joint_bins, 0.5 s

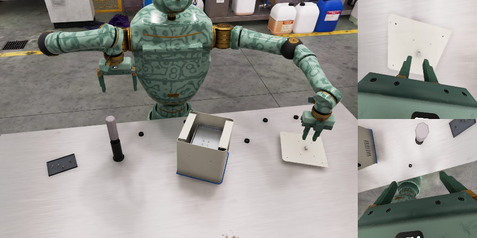R joints 126 53 -85 120 -113 129 -156, 416 -223 1049, 0 0 -100, 0 -100 0, 110. L joints 111 62 -112 62 -108 94 133, 551 543 851, -1 -1 -100, 28 96 -1, 30. Torso joints 224. Base. Camera 1318 -66 1667, -75 6 -66, 8 100 0

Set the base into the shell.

128 128 128 128 128 128 128 255 116 125 131 120 134 117 128 69 128 128 128 128
